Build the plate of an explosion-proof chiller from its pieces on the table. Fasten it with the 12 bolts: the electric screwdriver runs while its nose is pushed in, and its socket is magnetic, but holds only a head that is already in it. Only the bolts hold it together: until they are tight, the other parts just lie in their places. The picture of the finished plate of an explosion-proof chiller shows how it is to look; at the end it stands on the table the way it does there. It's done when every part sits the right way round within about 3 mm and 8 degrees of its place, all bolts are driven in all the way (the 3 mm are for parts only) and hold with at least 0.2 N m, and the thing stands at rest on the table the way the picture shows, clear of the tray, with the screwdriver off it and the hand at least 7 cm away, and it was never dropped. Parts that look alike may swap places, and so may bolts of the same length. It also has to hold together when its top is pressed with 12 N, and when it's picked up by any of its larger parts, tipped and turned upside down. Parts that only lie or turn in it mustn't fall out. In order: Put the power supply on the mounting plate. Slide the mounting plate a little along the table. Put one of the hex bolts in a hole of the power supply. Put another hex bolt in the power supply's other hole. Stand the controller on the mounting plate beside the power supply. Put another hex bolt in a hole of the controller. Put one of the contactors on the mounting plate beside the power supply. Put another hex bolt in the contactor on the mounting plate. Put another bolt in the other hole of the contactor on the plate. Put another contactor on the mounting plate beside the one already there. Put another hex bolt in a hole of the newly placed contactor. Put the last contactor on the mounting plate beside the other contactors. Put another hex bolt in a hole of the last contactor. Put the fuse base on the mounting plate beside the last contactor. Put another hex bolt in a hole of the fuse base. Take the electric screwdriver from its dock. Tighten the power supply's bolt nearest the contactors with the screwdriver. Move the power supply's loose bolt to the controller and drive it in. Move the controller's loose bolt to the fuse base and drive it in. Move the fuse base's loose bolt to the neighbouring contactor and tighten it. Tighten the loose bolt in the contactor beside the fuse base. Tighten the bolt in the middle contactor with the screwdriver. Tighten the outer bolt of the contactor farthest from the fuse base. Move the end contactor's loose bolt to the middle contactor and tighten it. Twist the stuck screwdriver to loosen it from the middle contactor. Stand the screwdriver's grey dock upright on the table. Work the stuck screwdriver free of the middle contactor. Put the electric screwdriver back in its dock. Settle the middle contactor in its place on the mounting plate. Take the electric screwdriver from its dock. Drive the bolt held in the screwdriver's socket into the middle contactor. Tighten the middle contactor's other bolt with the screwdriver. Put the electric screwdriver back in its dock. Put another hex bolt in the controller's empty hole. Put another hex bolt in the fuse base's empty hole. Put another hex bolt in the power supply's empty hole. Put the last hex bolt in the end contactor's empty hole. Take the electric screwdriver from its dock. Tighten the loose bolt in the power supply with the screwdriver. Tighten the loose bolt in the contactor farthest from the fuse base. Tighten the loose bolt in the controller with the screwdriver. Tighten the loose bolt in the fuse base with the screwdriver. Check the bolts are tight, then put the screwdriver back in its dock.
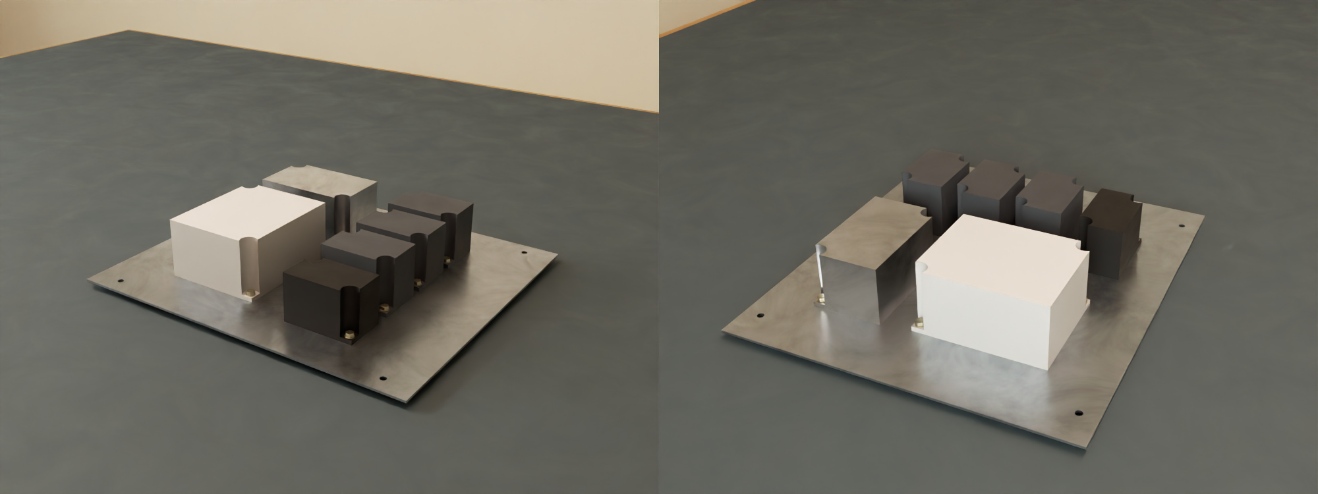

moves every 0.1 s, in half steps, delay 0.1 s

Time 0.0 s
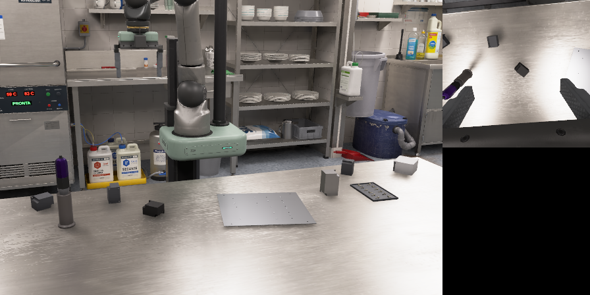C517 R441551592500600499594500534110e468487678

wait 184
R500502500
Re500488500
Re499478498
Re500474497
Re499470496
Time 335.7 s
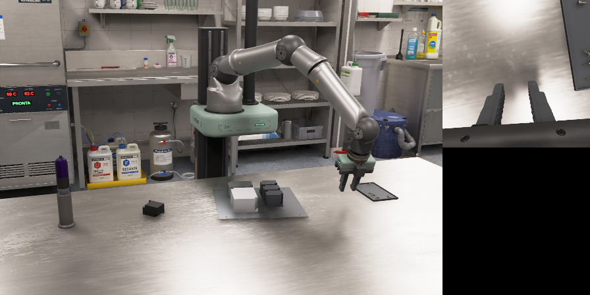C517 R610642594495596529598499520030e558533628

R597508522476496494500
R596510524475496495500
R592512522475496495500
R582510520479498494500
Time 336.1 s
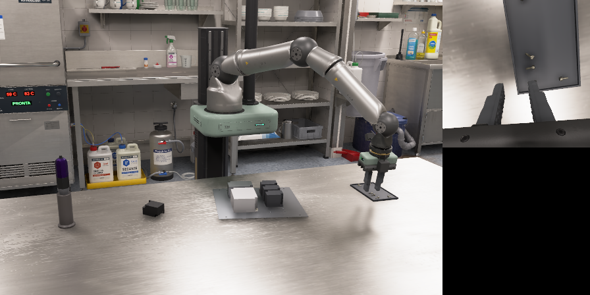C517 R631643599498599511597499523030e570535638

R572508517483498496500
R550504510487498498500
R529502507493498498500
R511500501496500498500
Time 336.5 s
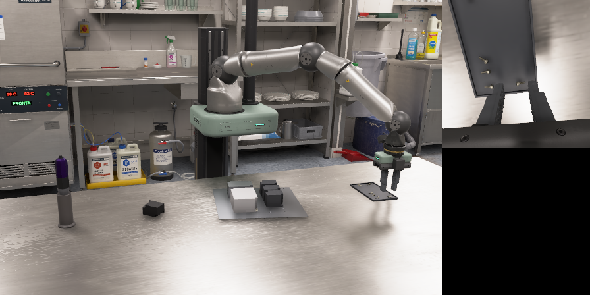C517 R645645603501600500597499524030e579540646

hold
hold
hold
R500500500
hold
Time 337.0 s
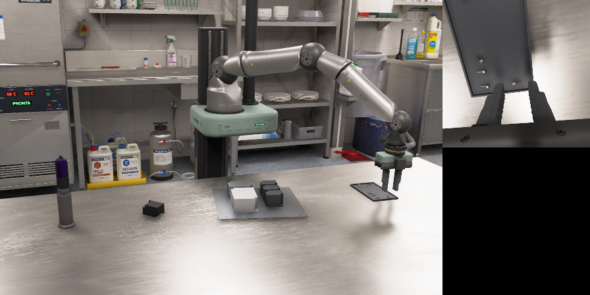C517 R646645603501600498597499524030e580540647

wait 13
R500500500500500500497
R500504500
R500510500500500500497
R500514500
R500516500500502500497
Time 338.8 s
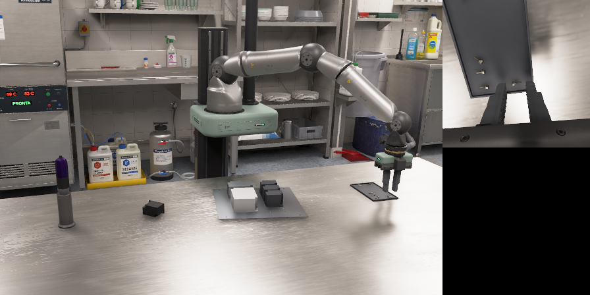C517 R646646603501600498597499524024e580541647

R502518499
R502516499500500500496
R500512500
R500508500
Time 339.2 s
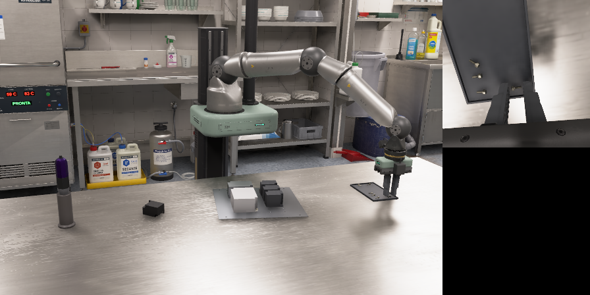C517 R646649603501600499597499523017e580544647

R500506500
R501504502
hold
R500500500500500500497
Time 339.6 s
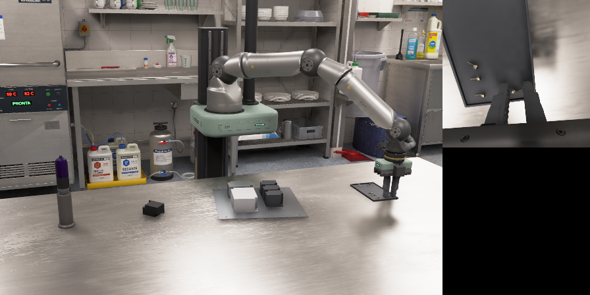C517 R646651603501600499597499523017e581545647

R500500500
R500500500500500500497
hold
hold
hold
R500500500500500500497
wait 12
R500498500
R500494500
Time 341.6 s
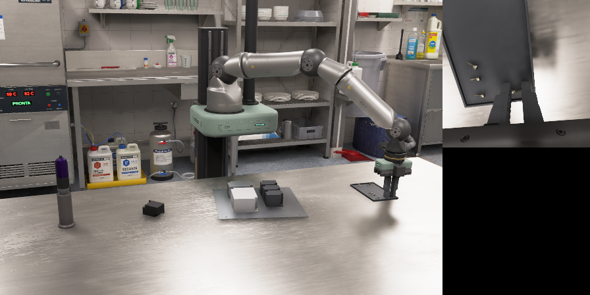C517 R646651603501600499597499523013e581545647

R500488500500498500500
R498484501500494500500
R498482504500486500500
R497482505500474500500
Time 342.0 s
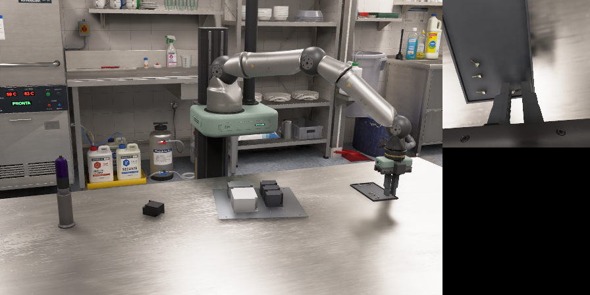C517 R646648603501600499596499527013e580542647

R495488510500460500500
R490496513500448500500
R490502513500446500500
R493506511500452500500
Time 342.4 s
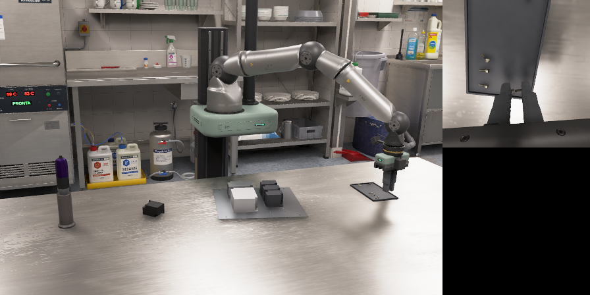C517 R645646606501600499585499553013e579538646

R495512510500464500500
R496516508500476500500
R497516503500488500500
R500514500
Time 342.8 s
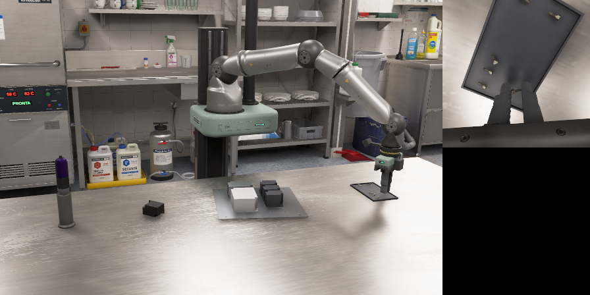C517 R644648608502600499566499575013e577538645

R502510499
R500506500500500500500
hold
R500502500
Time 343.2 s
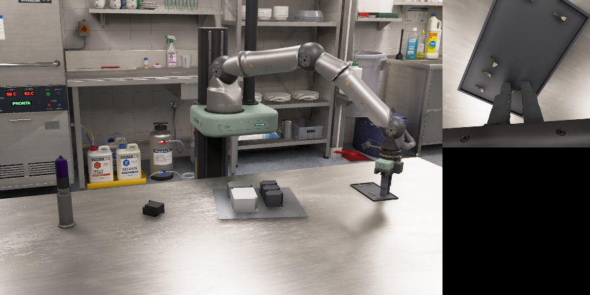C517 R644651608502600499565499576013e578540645

hold
R500500500
hold
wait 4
R500500500500500500505
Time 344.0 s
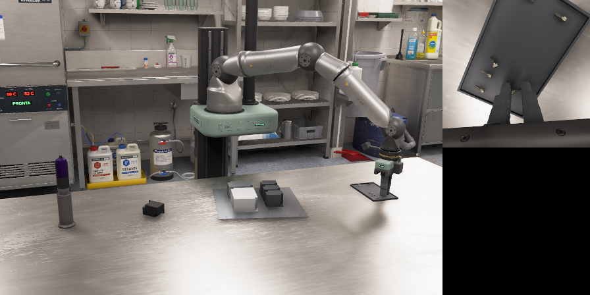C517 R644651608502600499565499576013e578540645

hold
hold
R500494500
R498486501
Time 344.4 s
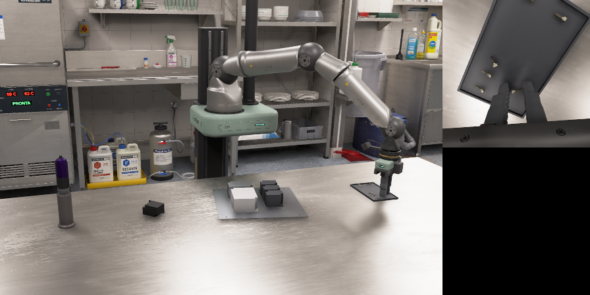C517 R644651608502600499565499576018e578540645

R491476508503506503500
R480468514506514508500
R461466528514528514500e484468493
R441466542523540518504
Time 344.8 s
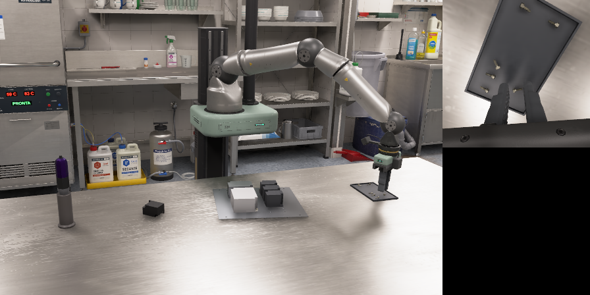C517 R641646610499600501569500572018e577535645

R433470548530548520500
R438474550534554518500
R456482537537556516500
R477492519539556512500
